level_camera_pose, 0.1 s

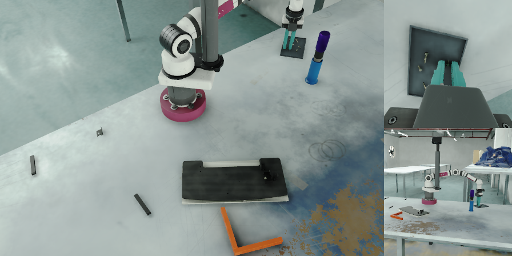R 367 840 1172, 0 100 1, -98 -1 19, 12. Camera 857, -5 76 65, 100 6 0
R592710543500600501402499519012

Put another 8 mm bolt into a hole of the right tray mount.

hold
